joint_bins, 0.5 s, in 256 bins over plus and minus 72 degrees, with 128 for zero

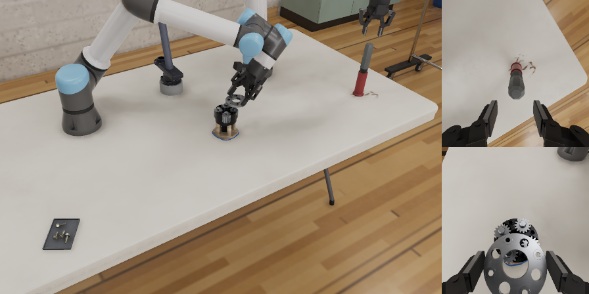R joints 51 38 68 72 111 -28, 400 71 147, -6 -64 -77, -100 9 0, 80. L joints -50 -5 102 97 90 -88, 454 682 293, 1 -2 -100, 61 79 -1, 50. Camera 1531 -727 985, -66 43 -61, 54 84 1

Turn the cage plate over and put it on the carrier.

128 128 128 128 128 128 198 128 129 130 131 128 128 150
